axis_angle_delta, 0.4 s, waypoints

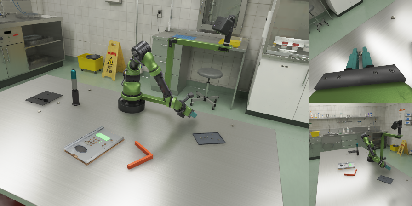R -31 393 40, -70 45 -56, 54 84 -1, 16. Camera 1200 601 703, -84 -31 -44, -38 92 7

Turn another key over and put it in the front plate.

position: 12.1 -6.0 5.9; rotation: -0.56 -0.71 -0.43 24.3; gripper: 1.3
